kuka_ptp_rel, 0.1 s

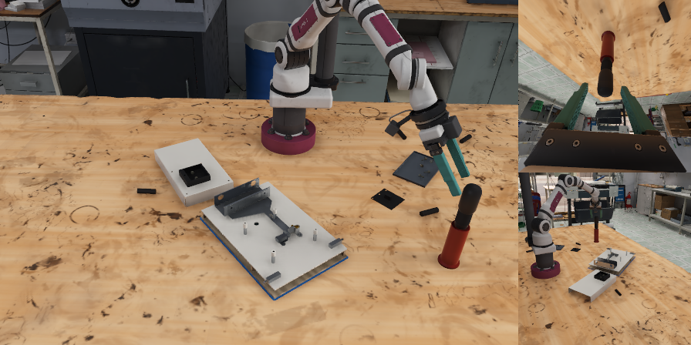R joints -27 37 78 18 45 -64, 488 335 224, 29 49 -82, -87 50 0, 62. Camera 1276 -46 815, -80 -3 -60, -4 100 0

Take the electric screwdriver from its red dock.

PTP_REL {A1 -0.10, A2 0.09, A3 -0.16, A4 -0.10, A5 0.02, A6 0.18}
